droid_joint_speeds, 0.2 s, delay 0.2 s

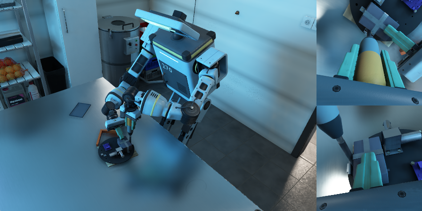R joints 60 3 -42 61 88 -51 108, 566 98 67, 14 91 -38, 99 -15 1, 0. L joints 91 28 -69 91 71 -100 -108, 534 140 170, 2 -2 -100, 25 -97 2, 34. Torso joints 447. Base. Camera 1127 1029 1113, -53 -60 -60, -77 64 5

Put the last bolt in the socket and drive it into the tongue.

[0.00, 0.00, 0.00, 0.00, 0.00, 0.00, 0.00, 1.00, 0.00, 0.00, 0.00, 0.00, 0.00, 0.00, 0.00, 1.00, 0.000, 0.000, 0.000, 0.00]
